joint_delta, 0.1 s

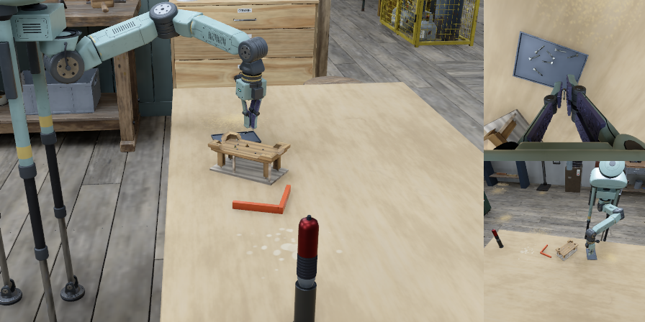R joints -25 110 106 75 70 86 -164, 817 -88 67, -4 11 -99, 88 48 2, 6. Torso joints 588. Base. Camera 704 -1945 760, 4 91 -41, 100 -5 0

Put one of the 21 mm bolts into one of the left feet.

R614515524401510601582499
